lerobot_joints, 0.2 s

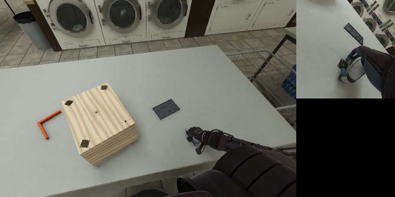R joints -29 57 -17 93 14 -17 44, 290 -375 1, 0 0 -100, 100 1 0, 15, tips 14 20 91, 14 59 91, 6 36 57, -8 35 50, -18 34 46. Torso joints 780. Base. Head -26 51. Camera 117 -36 735, 56 -27 -78, -44 -90 0
{"j1.pos": -28.9, "j2.pos": 56.6, "j3.pos": -16.6, "j4.pos": 93.0, "j5.pos": 14.3, "j6.pos": -16.6, "j7.pos": 43.9, "grip.pos": 18, "thumb_x.pos": 14.1, "thumb_y.pos": 20.4, "thumb_z.pos": 90.7, "index_x.pos": 14.0, "index_y.pos": 58.7, "index_z.pos": 91.4, "middle_x.pos": 5.7, "middle_y.pos": 36.4, "middle_z.pos": 57.4, "ring_x.pos": -8.1, "ring_y.pos": 35.1, "ring_z.pos": 50.2, "little_x.pos": -18.1, "little_y.pos": 33.9, "little_z.pos": 45.6, "t1.pos": 780.5, "forward.pos": 0.0, "left.pos": 0.0, "turn_left.pos": 0.0, "pan.pos": -25.8, "tilt.pos": 51.4}

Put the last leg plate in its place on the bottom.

{"j1.pos": -32.0, "j2.pos": 59.7, "j3.pos": -14.1, "j4.pos": 95.8, "j5.pos": 15.6, "j6.pos": -16.8, "j7.pos": 45.2, "grip.pos": 0, "thumb_x.pos": 15.1, "thumb_y.pos": 32.4, "thumb_z.pos": 86.7, "index_x.pos": 16.0, "index_y.pos": 47.7, "index_z.pos": 87.4, "middle_x.pos": 5.7, "middle_y.pos": 36.4, "middle_z.pos": 58.4, "ring_x.pos": -8.1, "ring_y.pos": 34.1, "ring_z.pos": 52.2, "little_x.pos": -18.1, "little_y.pos": 33.9, "little_z.pos": 46.6, "t1.pos": 780.4, "forward.pos": -0.1, "left.pos": 0.0, "turn_left.pos": 0.0, "pan.pos": -25.7, "tilt.pos": 51.4}
